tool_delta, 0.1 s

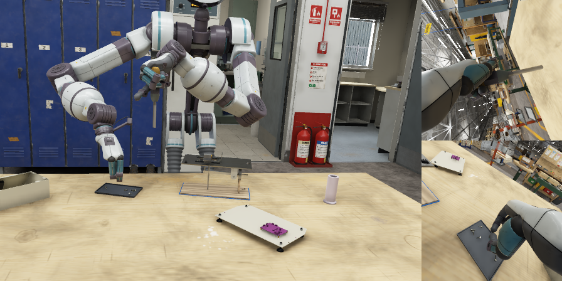R -304 484 1283, 11 99 4, 32 0 -95, 0, tips 24 46 133, 27 71 135, 9 54 93. L -131 131 1161, 50 39 -78, 82 8 56, 0, tips 84 -118 98, 31 -42 86, 8 -45 76. Base. Camera 532, 2 24 97, 100 -6 0

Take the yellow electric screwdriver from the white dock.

R508498510501500491500t500500500i500500500m500500500 L500500499500501500500t499500501i500499496m500496495
